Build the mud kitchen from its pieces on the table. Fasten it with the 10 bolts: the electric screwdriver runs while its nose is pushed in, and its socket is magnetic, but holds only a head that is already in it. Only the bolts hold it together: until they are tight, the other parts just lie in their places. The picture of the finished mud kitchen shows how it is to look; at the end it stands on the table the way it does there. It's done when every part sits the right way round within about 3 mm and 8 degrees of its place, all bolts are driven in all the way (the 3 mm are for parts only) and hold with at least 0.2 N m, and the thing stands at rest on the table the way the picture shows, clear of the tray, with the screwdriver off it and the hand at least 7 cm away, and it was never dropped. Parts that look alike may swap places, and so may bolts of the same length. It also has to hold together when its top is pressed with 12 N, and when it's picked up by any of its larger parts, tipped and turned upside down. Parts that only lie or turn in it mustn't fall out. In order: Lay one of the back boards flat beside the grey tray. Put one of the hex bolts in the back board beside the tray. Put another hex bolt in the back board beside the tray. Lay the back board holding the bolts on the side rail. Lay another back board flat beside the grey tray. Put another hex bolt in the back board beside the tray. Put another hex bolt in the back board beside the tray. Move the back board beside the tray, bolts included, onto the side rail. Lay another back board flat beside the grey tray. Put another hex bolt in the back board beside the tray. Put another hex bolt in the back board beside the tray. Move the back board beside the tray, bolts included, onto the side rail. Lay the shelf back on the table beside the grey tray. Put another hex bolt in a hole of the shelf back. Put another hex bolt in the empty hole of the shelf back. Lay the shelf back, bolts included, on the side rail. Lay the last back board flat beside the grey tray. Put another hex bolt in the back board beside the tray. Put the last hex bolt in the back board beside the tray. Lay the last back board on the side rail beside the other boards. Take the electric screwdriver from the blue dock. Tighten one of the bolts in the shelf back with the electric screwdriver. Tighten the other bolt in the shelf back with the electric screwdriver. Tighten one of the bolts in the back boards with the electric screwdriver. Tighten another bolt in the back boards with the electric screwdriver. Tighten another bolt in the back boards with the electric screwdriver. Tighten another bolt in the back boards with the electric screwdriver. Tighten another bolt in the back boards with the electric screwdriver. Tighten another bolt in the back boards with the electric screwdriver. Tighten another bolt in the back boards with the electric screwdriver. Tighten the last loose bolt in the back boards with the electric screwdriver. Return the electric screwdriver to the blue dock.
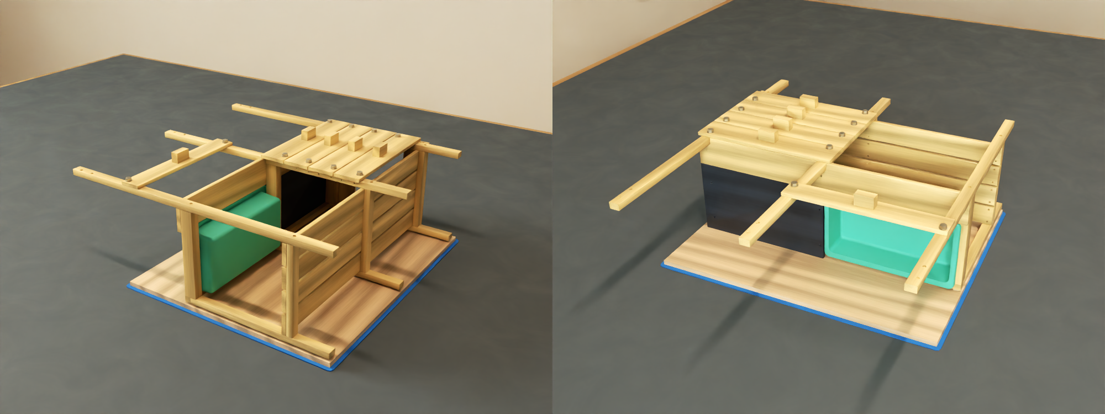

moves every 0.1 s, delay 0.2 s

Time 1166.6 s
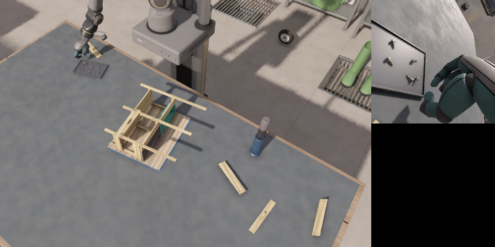C553 R374775557489599510429499430005t514527591i515552592m506537562e424656572

R502510492
R501508494
R501505496
hold
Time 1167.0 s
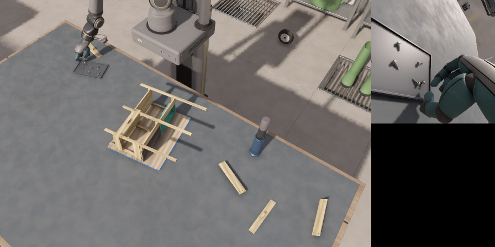C553 R374778555489599510429499430005t514527591i515552592m506537562e423658570

hold
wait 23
R501501497
R502503495
R504505492
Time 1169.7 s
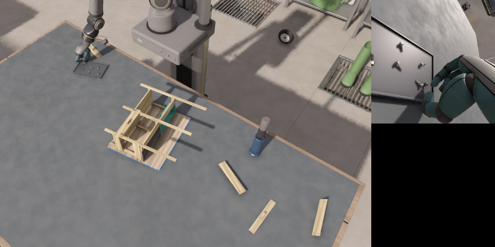C553 R375779554489599510429499430005t514527591i515552592m506537562e422659569

R504506491
R503506493
R500506496
R499505499
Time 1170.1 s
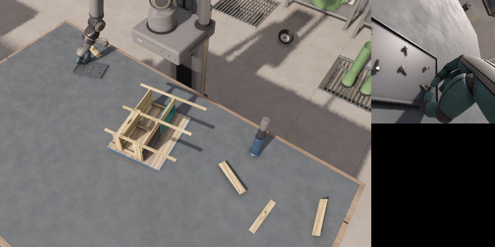C553 R376780552489599510429499430005t514527591i515552592m506537562e422660567

R499504500
R500503500
hold
hold
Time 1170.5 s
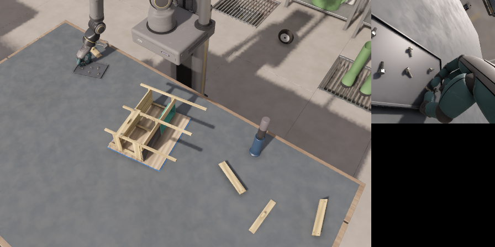C553 R376782551489599510428499430005t514527591i515552592m506537562e421661566

hold
hold
Rt501500500
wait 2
R500501500t500502499i500499500
Rt500504499i500497499m500500499
Rt501506498i501495498m500500497
Ri501495498
Rt500504499m500500497
Rt500503499i500497500m500500497
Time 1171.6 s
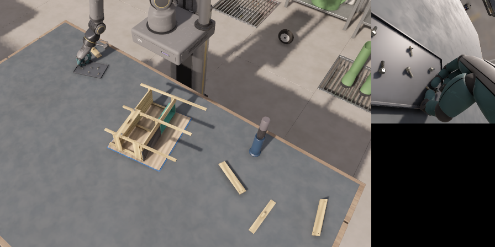C553 R376783551489599510429499430000t515530589i515549590m506537561e420662566

Rt500503499
Rt500503499i500496499m500500497
Rt500504499
Ri500497499m500500497
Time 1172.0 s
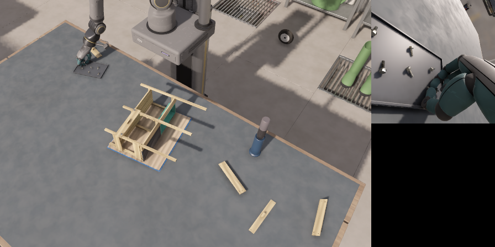C553 R376783551489599510429499430000t515534588i516546590m506537557e420662566

hold
Ri501496499
Rm500501499
Rt501504498i501496498
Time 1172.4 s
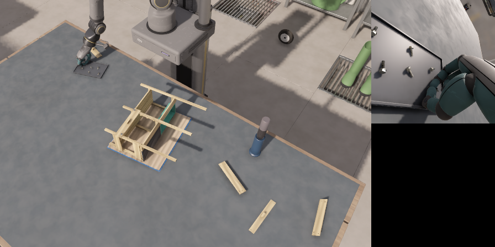C553 R376783551489599510429499430000t515534589i516546590m506537555e420662566

R500499500t500503499i500497498
R500496500
R500492499t500502500i500498499
R500489499
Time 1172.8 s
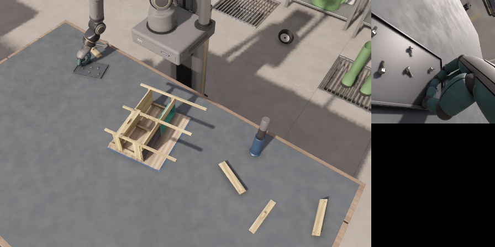C553 R376783551489599510429499430000t515534589i516545591m506538553e421662566

R501491499
R500495500m500500501
Rt500501499
hold
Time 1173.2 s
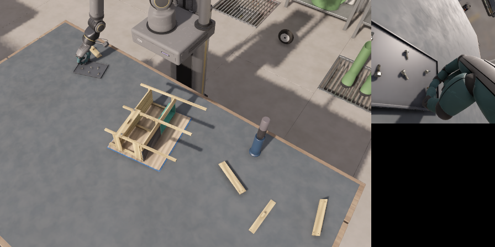C553 R376779551489599510429499430000t515535589i516546591m506538553e422659567

Ri500498499m500500501
hold
hold
hold
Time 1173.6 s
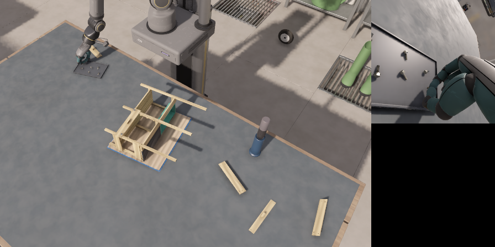C553 R376779551489599510429499430000t515534589i516545591m506538554e423659567

hold
Rm500500501
hold
R500499500501499500500
R499498502502497500500
R497497505504494500500
R495495509506489499500
R494494512508485499500
